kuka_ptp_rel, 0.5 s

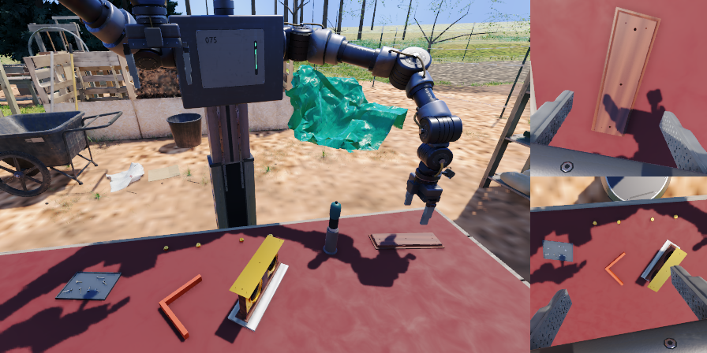R joints 132 37 -86 143 -78 43 -158, 324 -213 568, 1 0 -100, 0 100 0, 110. L joints 77 50 -117 67 -52 6 5, 512 511 131, -1 0 -100, 96 -29 -1, 96. Torso joints 907. Base. Camera 1040 -177 665, -84 26 -48, 30 95 -2

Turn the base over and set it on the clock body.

R: PTP_REL {A1 0.02, A2 0.04, A3 0.03, A4 0.08, A5 0.04, A6 0.01, A7 0.07}
L: PTP_REL {A1 -10.09, A2 -7.78, A3 -0.01, A4 -15.63, A5 7.34, A6 4.60, A7 -3.55}
